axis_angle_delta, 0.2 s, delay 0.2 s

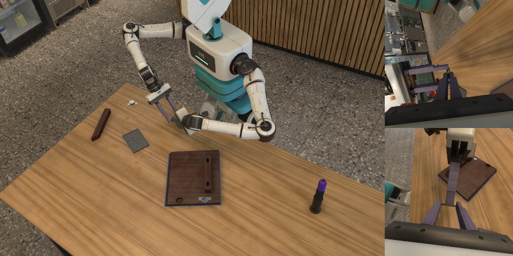R 390 48 158, -9 57 -81, 99 2 -10, 45. L 391 62 158, -2 -82 -57, -8 57 -82, 7. Base. Camera 974 1223 1479, -34 -59 -74, -80 59 -10

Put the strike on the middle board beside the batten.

right position: 0.1 0.0 0.1; rotation: 0.82 -0.35 -0.45 0.1; gripper: 6.0
left gripper: 0.0
base: 0.0 0.0 0.0
